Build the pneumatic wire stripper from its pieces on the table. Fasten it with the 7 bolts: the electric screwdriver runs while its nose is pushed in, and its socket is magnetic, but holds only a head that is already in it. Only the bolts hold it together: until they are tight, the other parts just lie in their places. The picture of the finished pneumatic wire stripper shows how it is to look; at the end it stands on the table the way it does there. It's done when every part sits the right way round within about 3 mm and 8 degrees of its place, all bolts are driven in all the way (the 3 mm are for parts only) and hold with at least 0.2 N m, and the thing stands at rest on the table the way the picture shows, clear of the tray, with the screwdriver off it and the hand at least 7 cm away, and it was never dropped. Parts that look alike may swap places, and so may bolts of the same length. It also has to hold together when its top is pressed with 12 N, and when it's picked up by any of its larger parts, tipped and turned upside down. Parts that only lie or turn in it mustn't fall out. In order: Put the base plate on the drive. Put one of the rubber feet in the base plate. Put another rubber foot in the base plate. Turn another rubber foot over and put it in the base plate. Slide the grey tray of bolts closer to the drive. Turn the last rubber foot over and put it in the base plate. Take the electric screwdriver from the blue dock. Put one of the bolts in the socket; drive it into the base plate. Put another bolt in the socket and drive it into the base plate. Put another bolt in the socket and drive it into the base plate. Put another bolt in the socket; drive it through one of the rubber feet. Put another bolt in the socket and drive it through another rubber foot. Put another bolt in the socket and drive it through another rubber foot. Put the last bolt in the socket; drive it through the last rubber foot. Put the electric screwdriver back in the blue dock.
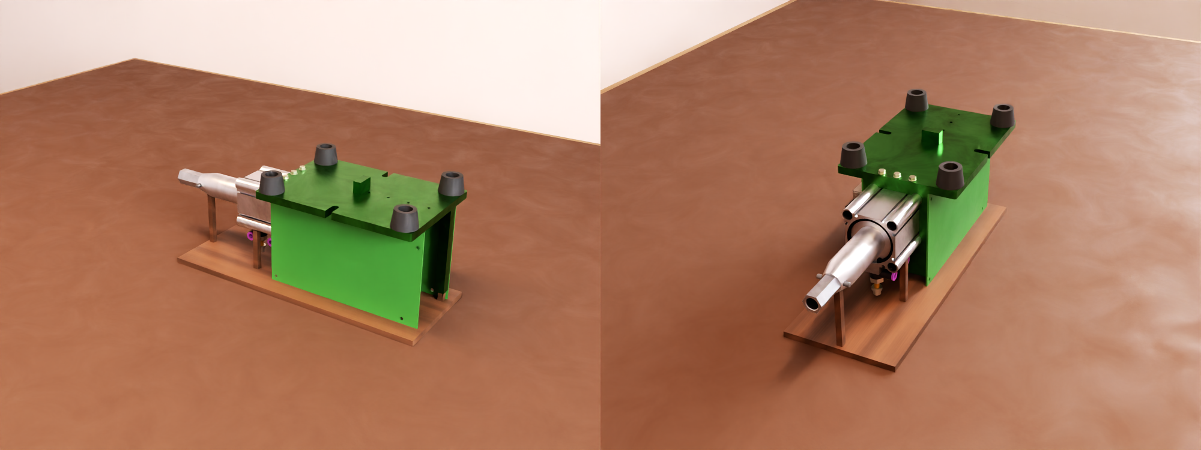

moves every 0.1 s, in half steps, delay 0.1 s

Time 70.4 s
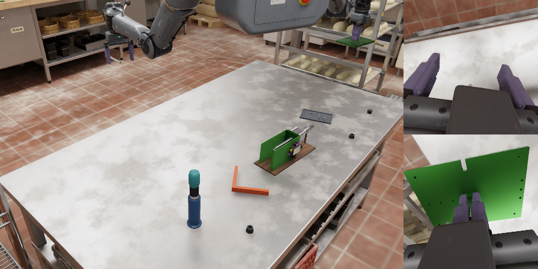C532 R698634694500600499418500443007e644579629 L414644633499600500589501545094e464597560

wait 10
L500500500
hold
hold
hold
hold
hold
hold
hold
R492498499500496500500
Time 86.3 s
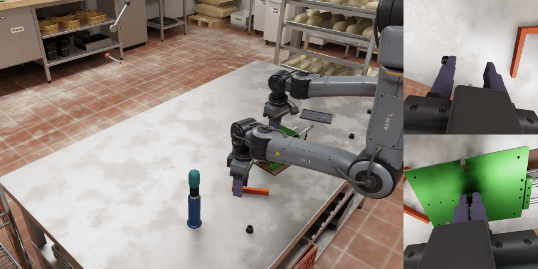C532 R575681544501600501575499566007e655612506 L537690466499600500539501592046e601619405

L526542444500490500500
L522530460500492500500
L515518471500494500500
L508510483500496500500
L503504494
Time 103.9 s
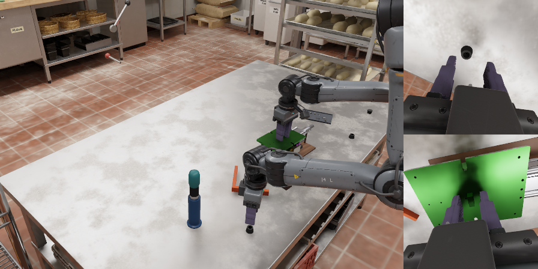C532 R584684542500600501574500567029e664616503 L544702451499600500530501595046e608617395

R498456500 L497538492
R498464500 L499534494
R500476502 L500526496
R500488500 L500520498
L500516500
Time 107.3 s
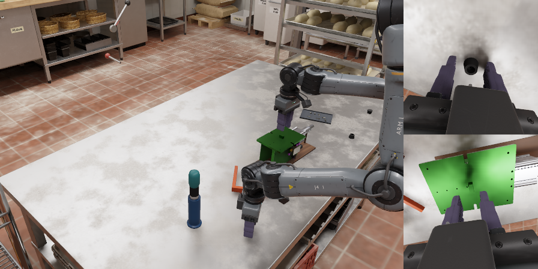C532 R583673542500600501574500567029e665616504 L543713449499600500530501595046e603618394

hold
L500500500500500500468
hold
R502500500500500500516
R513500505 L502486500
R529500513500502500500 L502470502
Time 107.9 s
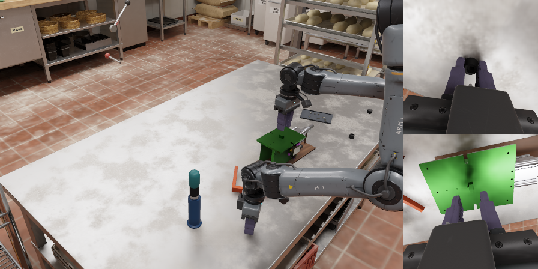C532 R583673542500600501574500567029e665616504 L543713449499600500530501595021e603618394

R550500523500504500500 L505452509
R565500533500506500500 L508438517
R576502540500506500500 L520444542
R582504543500506500500 L531460568498502500500
R586504545500508498500 L536468580
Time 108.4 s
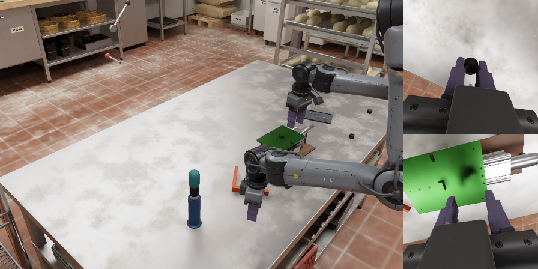C532 R600673550500600500577500564045e678619501 L547699456499600500530501595021e607617395

R588504546500508498500 L537470582500502500500
R588508546500506500500 L541472583
R586512543500506500500 L542472581500502498500
R582516541500508500500 L540472581
R582520541500508500500 L539470585502502500500
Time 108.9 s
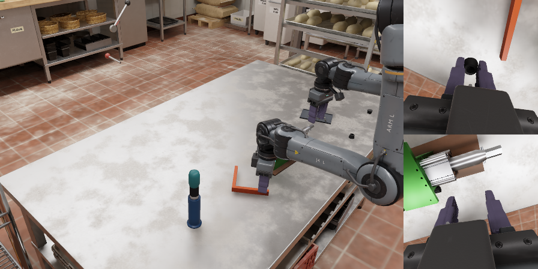C532 R622675562500600500581500559045e685619497 L556691477499600499532501595021e602619400

R580524541500506498500 L539470585502504500500
R578526541500506498500 L537470582
R578532543500506500500 L537470584
R580540543500506500500 L537470584500502500500
R580542541502508498500 L538472580
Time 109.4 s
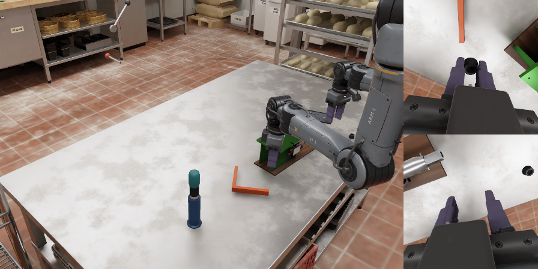C532 R644682573500600500584500554045e686620494 L567683500499600500534501594021e595619414

R578540541502506498500 L536474576500502500500
R576540540500506500500 L533478566
R570538538500506500500 L526480555
R561534531500506500500 L518484538
R552528524 L512490523500502498500
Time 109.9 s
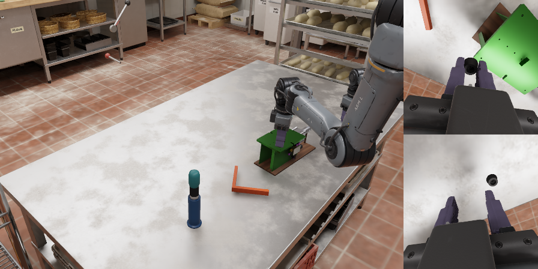C532 R666694584500600500588500548045e685619498 L576676519499600500535501594021e592617430

R536520518502502498500 L505496511
R523512513502502498500 L502500504500500500500
R512506505500502500500 L500500500
R504502500
hold
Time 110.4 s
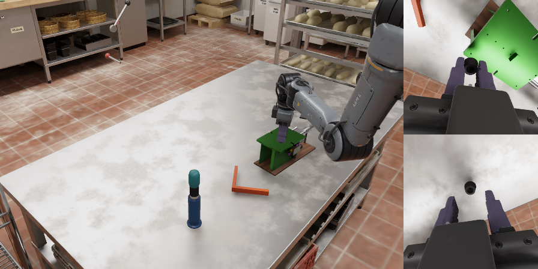C532 R675699589500600500589500546045e685619502 L578675523499600500536501593021e593617433

hold
hold
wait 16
L500506500
L500518500
L500528502
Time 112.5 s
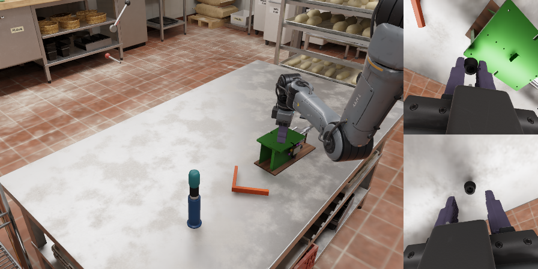C532 R675699589500600500589500546045e685619502 L578677523499600500536501593021e593617433

L500534502
L500532500
L500524500
L500518500
L500512502
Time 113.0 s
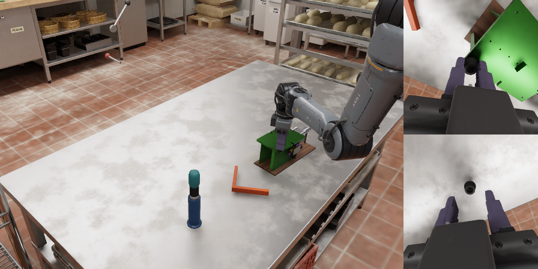C532 R675699589500600500589500546045e685619502 L578684523499600500536501593021e593616434

L500506500500500500515
L500504500
hold
hold
hold
hold
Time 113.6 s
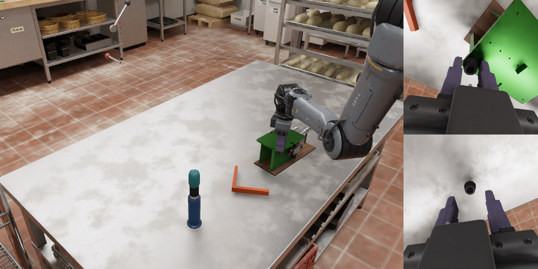C532 R675699589500600500589500546045e685619502 L578685523499600499536501593035e593616434

hold
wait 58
R500508500 L500490500
R500520498 L500476498
R500532498 L500464498
R500538498 L500456498
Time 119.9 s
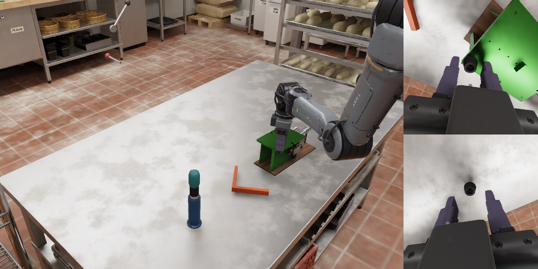C532 R675702588500600500589500546045e685619503 L578682523499600500536500593036e593617433

R500536500 L500460500
R500530500 L500474500
R500524500 L500486500
R500518500
R500510500
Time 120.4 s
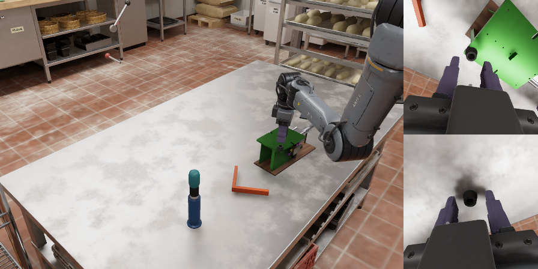C532 R675710588500600500589500546045e685619506 L578674523499600500536501593036e593617433

R500504500
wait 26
R500500500500500500460
R500500500500500500460
R500500500500500500460
hold
hold
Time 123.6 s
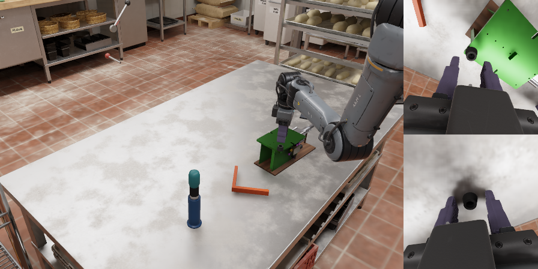C532 R675711588500600500589500546037e685619506 L578674523499600500536501593036e593617433

R500500500500500500463
hold
hold
R500492500 L495502493500502500510
R498476502 L488504479
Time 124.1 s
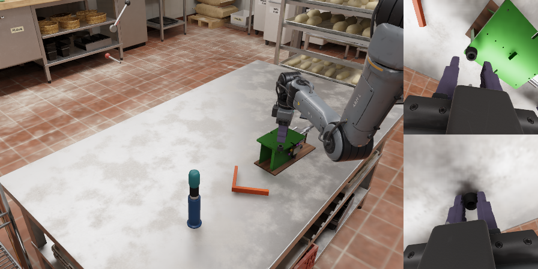C532 R675711588500600500589500546022e685619506 L578674523499600500536501593036e593617433

R494458499 L476508457500506500500
R488442495500498500500 L465514436500510500500
R471438489500494500500 L454518421500510500500
R445444484500490500500 L451522412500512500500
R426450480498488500500 L447522412500512500500
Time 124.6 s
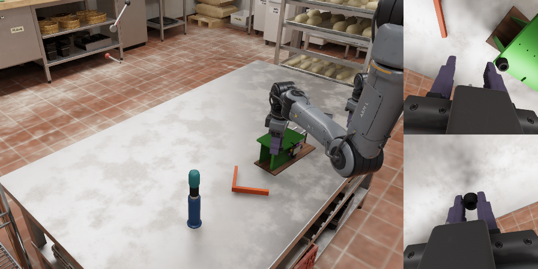C532 R670697587500600501587499549022e685619501 L569677507499600500543500590046e594619421

R418452477498488500500 L445520412500512502500
R418452477500488500500 L449518414500514502500
R422452474500488500500 L453520414498514500500
R422454474498486500500 L455522415498512500500
R418460477498486500500 L453522416500512500500
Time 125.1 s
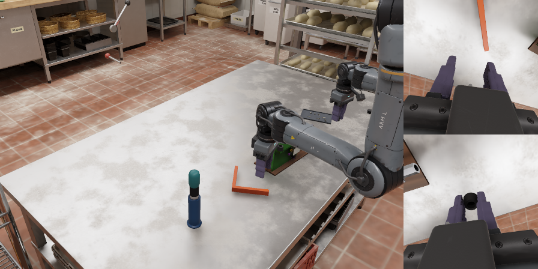C532 R646683579501600500580499560022e685619498 L554684480499600500555501584046e601619404

R414466477500488500500 L449522414500512500500
R412468474500486502500 L449520414500512500500
R410472472500486502500 L449518414500512500500
R406480472500486500500 L449516414500512502500
R406488472500484500500 L449516412500512502500
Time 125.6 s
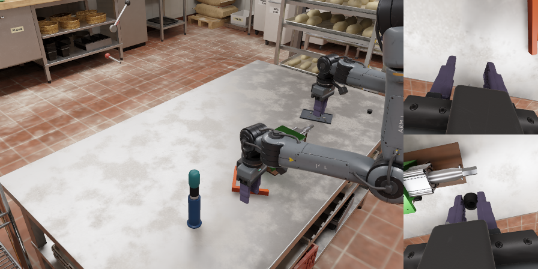C532 R624675573501600501573499569022e681619502 L541689458499600501564500577046e607618401

R408492472500484500500 L449518410498514500500e494502499
R412494474500486502500 L451518412498514500500
R412496474500486502500 L449518412500512500500
R420500475500488500500 L451520414500512500500
R432502481500490500500 L449520414500512500500
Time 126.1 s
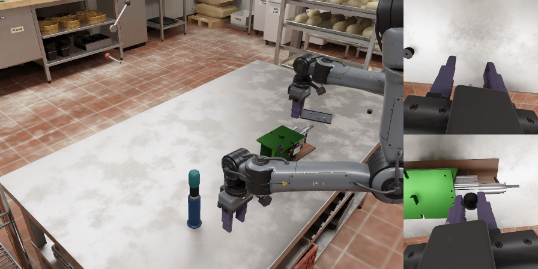C532 R599673566501600501562499578022e670617508 L527694434499600501573500569046e606618401

R449500486498492502500 L447520414500512502500
R465500490500494502500 L447518414500512502500
R481500494500496500500 L452516422500512500500
R492500497 L461512435500510500500
L471510451498506500500
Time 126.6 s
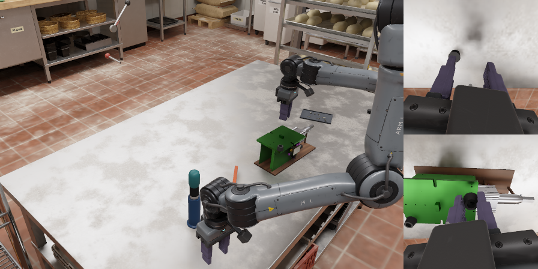C532 R588674563500600500557500582022e662614511 L512699410499600501581500559046e593618397

L482506464498504500500
L490502479
hold
hold
L500500500
hold
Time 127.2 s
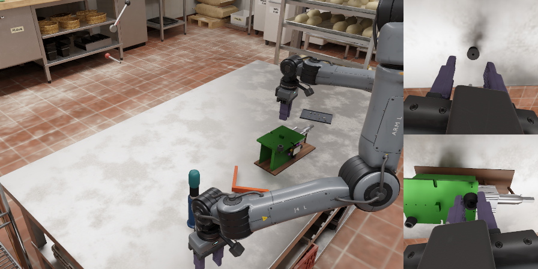C532 R588674563500600500557500582022e662614511 L510700404499600500582501557046e590618395

hold
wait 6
R500506500
R500518500
R500528502
R500534502
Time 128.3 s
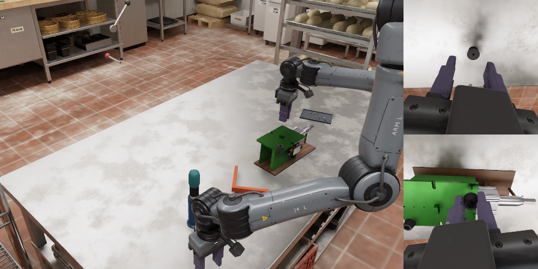C532 R588676563501600500557500582022e662614511 L510700404499600500582501557046e590618394

R500534502
R500526502
R502518502
R502512502
R500508502500500500514
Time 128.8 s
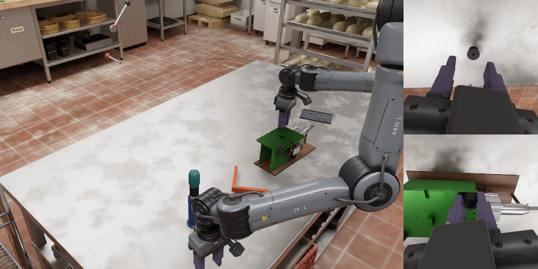C532 R588684563500600500557500582022e661613511 L510700404499600500582501557046e590618394

hold
hold
hold
hold
hold
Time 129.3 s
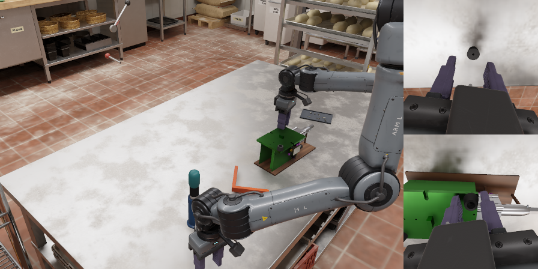C532 R588684564501600500557499582036e660613512 L510700404499600500582501557046e590618394

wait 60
L500502500
R500490500 L502516502
R500476500 L504532504
R500464500 L504538504
R500458500 L502538502
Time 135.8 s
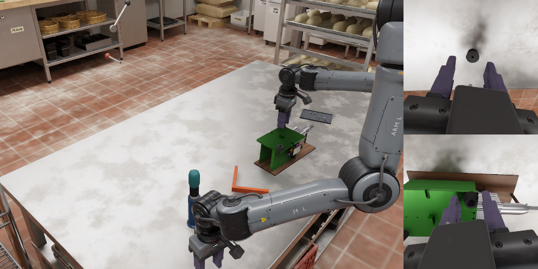C532 R588682564500600500557500582036e661614511 L510704405499600500582501557046e589617393

R500462500 L500532500
R500472500 L500526500
R500486500 L500514502
L500504500
L500500500
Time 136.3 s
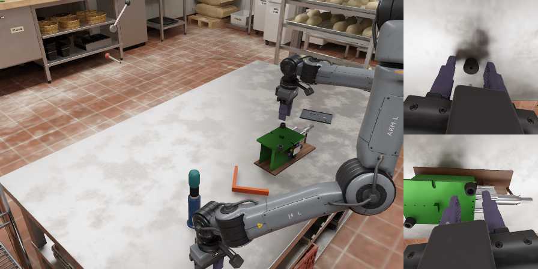C532 R588673564500600500557500582036e662614511 L510711405499600500582501557046e587617391

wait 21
L500500500500500500460
L500500500500500500460
L500500500500500500460
hold
L500500500500500500460
hold
hold
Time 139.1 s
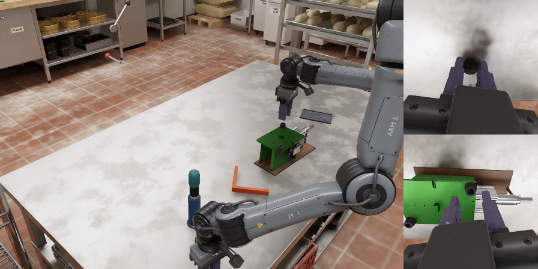C532 R588673564500600500557500582036e662614511 L510711405499600500582501557023e587617391

L500488500
L502470500
L503452508504500502500
L506438523505500507500
L511444549511496511500
